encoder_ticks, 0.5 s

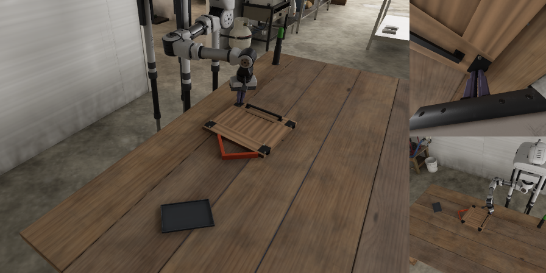R joints 102 82 -92 113 -88 98 60, 530 -288 30, -14 15 -98, -74 -67 1, 5. Torso joints 578. Base. Camera 1024 -1329 672, -44 67 -60, 83 56 0
3206,2979,1000,3329,1044,3158,2731,5,578,0,0,2048

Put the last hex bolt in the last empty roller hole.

3244,2963,1006,3339,1051,3120,2966,5,578,0,0,2048
